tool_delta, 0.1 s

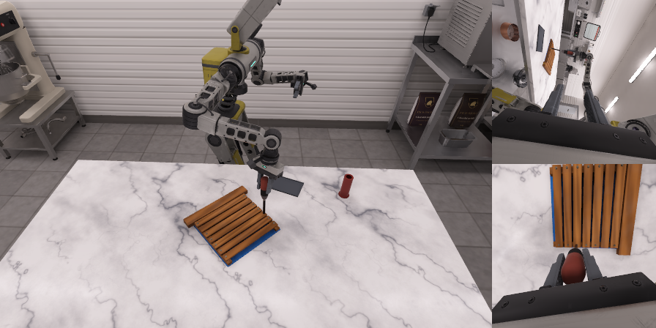R 59 808 795, -12 98 -17, -78 1 62, 32. L 259 749 1459, -32 -1 -95, 0 -100 1, 40. Base. Camera 987, -1 65 76, 100 1 0

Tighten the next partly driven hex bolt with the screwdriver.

R499502505498500499468 L500500501
